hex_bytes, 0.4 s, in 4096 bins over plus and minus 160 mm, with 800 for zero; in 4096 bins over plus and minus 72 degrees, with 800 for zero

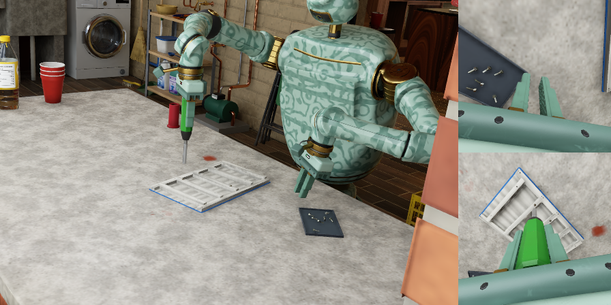R -75 460 1517, 1 100 0, -34 0 94, 31. L 247 601 1414, -21 97 8, -43 -17 89, 15. Base. Camera 1415, 3 34 94, 100 -9 0

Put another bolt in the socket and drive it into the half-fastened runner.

800800800800800800CFC4F95F3783906766657D2F800800800
